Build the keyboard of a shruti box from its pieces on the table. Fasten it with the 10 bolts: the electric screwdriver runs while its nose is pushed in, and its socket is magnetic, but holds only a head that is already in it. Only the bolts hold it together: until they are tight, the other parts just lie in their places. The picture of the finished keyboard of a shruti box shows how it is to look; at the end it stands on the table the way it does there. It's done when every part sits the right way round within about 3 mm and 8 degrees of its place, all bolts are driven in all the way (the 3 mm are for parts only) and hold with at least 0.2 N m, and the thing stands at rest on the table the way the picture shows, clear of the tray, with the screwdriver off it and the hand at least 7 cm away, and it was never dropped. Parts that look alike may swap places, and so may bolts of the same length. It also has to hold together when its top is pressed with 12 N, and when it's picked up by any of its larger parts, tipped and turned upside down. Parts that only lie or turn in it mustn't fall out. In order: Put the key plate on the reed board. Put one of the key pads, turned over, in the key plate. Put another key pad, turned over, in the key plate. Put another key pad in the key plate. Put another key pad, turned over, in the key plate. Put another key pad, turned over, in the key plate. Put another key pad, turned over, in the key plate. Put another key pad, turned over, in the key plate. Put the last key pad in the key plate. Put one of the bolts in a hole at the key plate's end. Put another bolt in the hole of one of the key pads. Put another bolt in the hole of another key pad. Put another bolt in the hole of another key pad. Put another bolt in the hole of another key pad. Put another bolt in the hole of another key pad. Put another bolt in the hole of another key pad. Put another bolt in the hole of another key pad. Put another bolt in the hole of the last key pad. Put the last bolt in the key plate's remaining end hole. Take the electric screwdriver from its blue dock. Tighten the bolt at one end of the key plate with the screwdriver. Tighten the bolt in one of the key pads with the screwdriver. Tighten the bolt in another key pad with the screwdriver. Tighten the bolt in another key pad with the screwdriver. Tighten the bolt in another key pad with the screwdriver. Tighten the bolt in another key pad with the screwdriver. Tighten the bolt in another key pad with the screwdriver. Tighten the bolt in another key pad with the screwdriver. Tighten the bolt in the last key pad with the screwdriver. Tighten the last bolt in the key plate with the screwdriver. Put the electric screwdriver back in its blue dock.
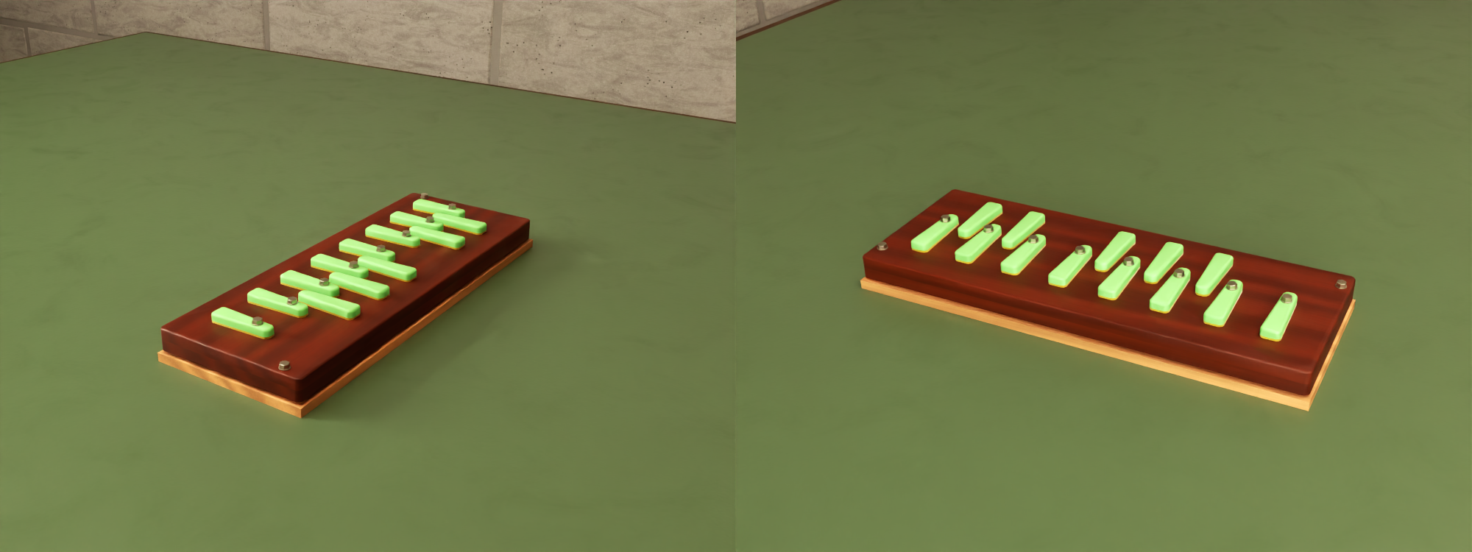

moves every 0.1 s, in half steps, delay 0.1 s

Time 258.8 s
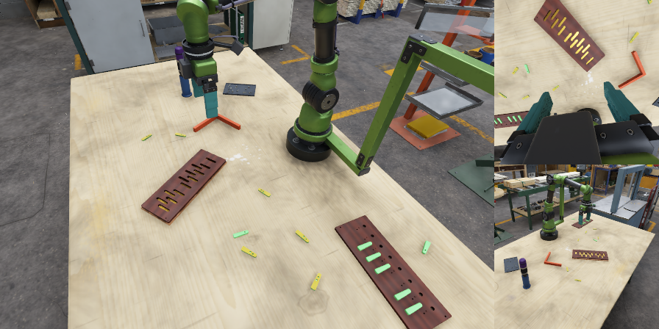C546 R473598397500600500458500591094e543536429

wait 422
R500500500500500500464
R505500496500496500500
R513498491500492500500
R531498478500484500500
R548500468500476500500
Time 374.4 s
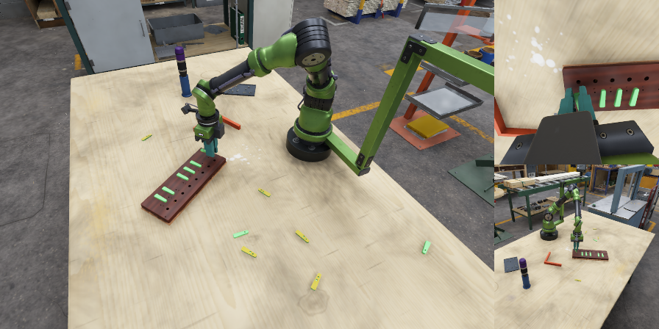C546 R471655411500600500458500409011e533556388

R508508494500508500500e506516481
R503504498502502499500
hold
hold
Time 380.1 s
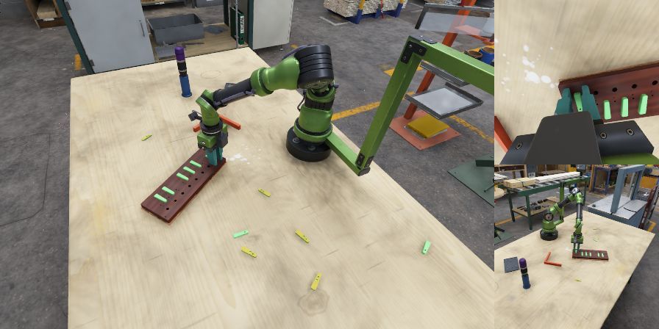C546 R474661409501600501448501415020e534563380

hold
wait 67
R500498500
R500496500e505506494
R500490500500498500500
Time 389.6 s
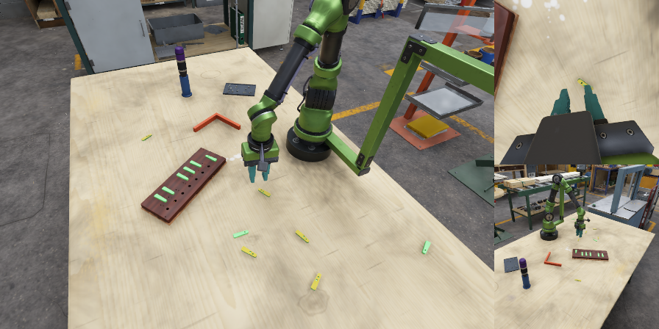C546 R509652381500600500596500528028e549537416

R532522482500436500500
R527524486500442500500
R519526489500452500500
R511522492500466500500
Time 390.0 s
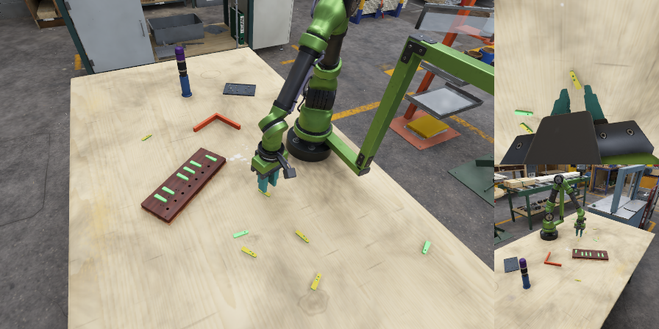C546 R517658377500600500570500571028e549539411

R506514495500480500500
R503508498
R503504500499498498500
hold
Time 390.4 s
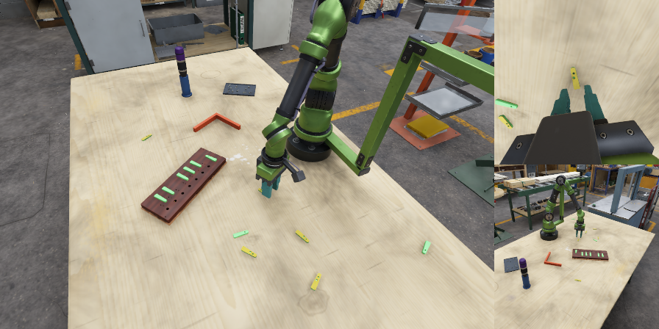C546 R518660376500600500560500580028e548540409

R500498500500500500500
hold
hold
hold
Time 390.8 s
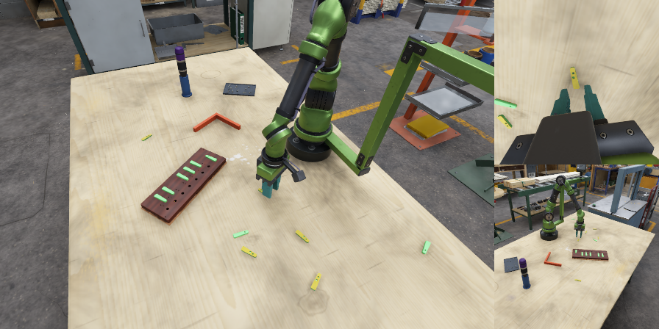C546 R518660376500600500560500580028e548539410

hold
R500502500
R498504501
R498508501
R500514500
R500518500
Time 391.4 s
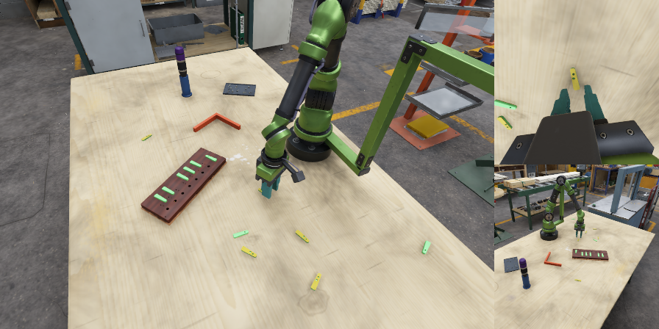C546 R518662376500600500560500580028e547540408

R500518500
R500516500
R500510500
R500506500500500500481
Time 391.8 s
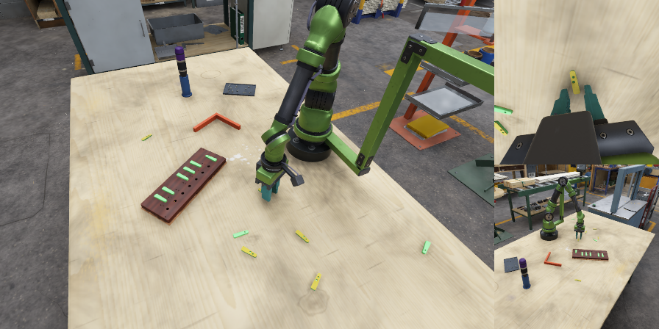C546 R518665376500600500560500580028e546541405

hold
hold
hold
hold
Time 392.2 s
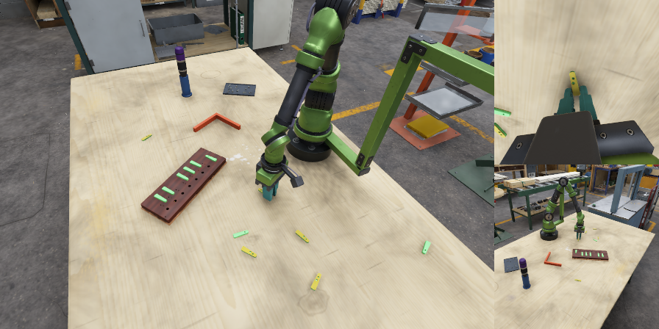C546 R518666376500600500560500580012e546542405

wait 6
Re492500506
hold
hold
hold
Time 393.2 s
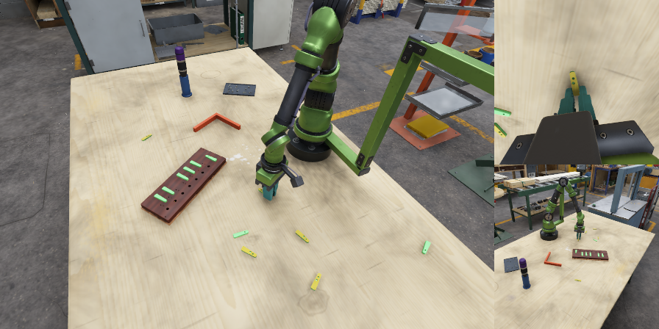C546 R518666376500600500560500580012e545541406

R499496498500498500500
R497492500499496498500
R496480501496490495500
R494468502495480489500
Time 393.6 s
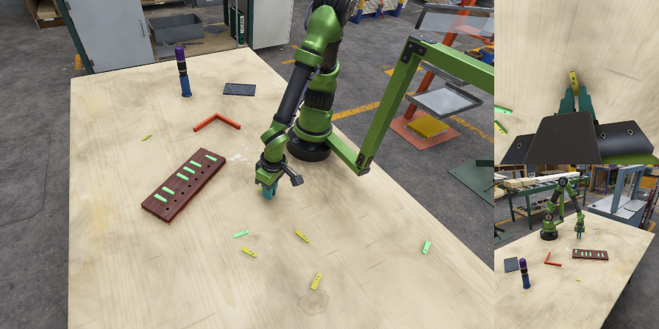C546 R517664376501600499558500581012e545541406

R488460504493466483500
R485458506490456475500
R479462508489448471500
R475470510491444467500
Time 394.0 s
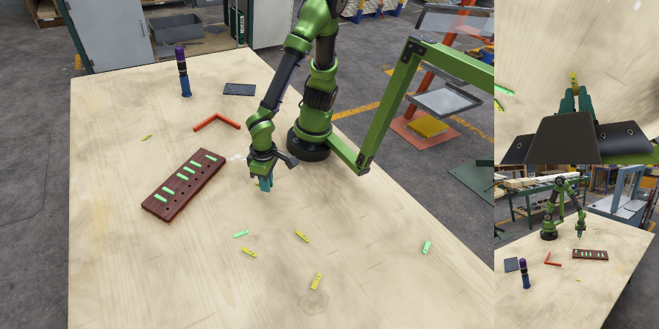C546 R514655377519598495530499595012e540539414

R474480512495442466500
R471484511497442465500
R471486511501442464500
R471488514504442465500
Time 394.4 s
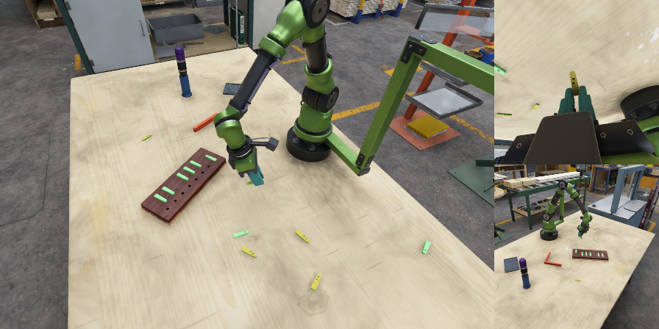C546 R508651380543590506488499599012e528545409

R471492514508440467500
R471494514513440466500
R472496513517442468500
R472500513519442472500
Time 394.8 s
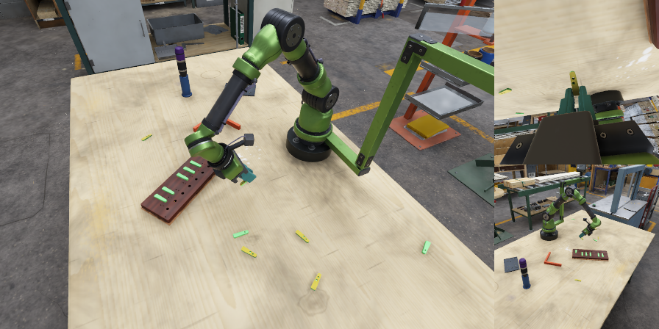C546 R501649383555576535447499585012e516556401

R472502513523442474500
R471502514527442476500
R471504514528442477500
R475506513529442482500
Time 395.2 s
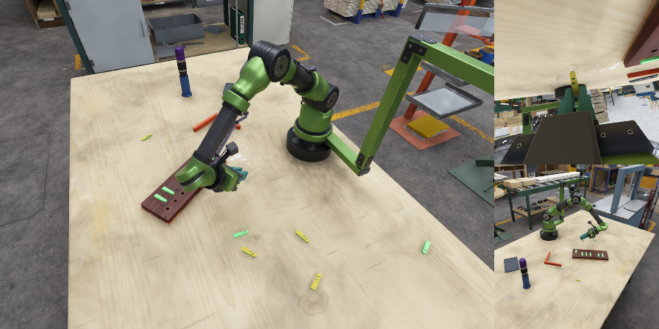C546 R496650385547560565420499559012e512566393

R475508513531442485500
R477510512532444489500
R479514508529448492500
R483514507525454494500
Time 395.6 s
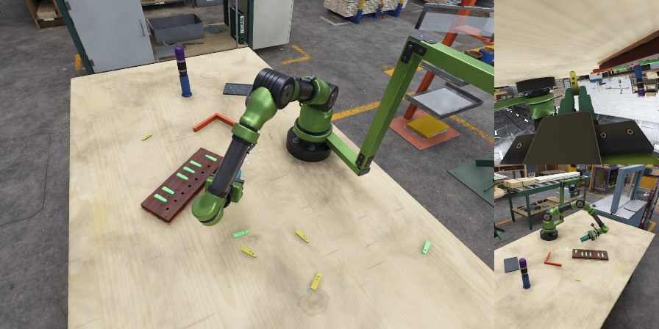C546 R491652387520538590402499522012e514576381

R488512504519468496500
R494508502512480499500
R498506501506490501500
R500502500
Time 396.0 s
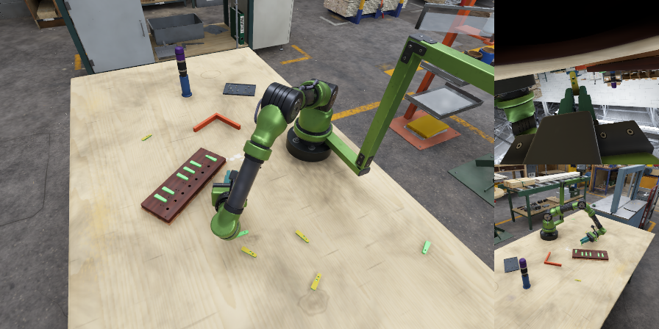C546 R489654388501527596400500501012e519581375

hold
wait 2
R500502500
R500504500
R500508500
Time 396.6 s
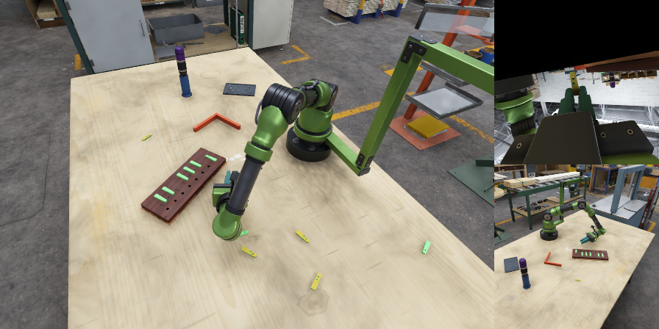C546 R489655388500526596400500500012e519581375

R500512500
R499510496
R500504490497500500500
R501504487487500499500
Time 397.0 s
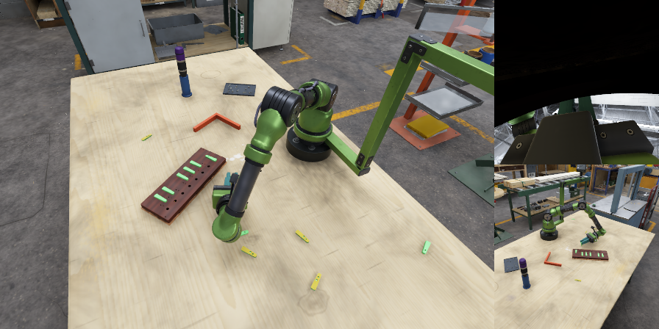C546 R489656387500527596400500500012e519583374

R499504486473500500500
R499504486463500500500
R501504484458500500500
R499504486458500500500
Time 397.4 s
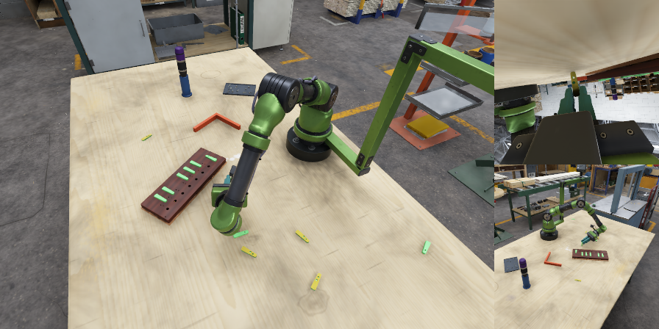C546 R489657385500545589400500500012e517577379

R499504486458500500500
R501504487458500500500
R501506487458500500500
R499508486457500499500
